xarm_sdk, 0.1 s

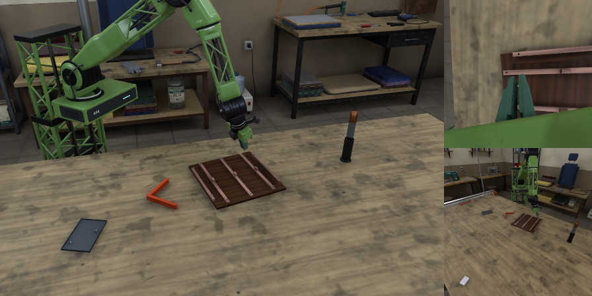R 843 118 68, 6 35 -94, 88 -45 -11, 6. Base. Camera 1416 -1149 874, -41 76 -50, 88 47 -1
arm.set_servo_cartesian([843.0, 118.4, 68.0, -173.4, -19.6, 60.6])
arm.set_gripper_position(48)
base.move(0.0, 0.0, 0.0)

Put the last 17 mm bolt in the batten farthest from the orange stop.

arm.set_servo_cartesian([847.9, 126.0, 67.3, -173.8, -13.2, 59.0])
arm.set_gripper_position(0)
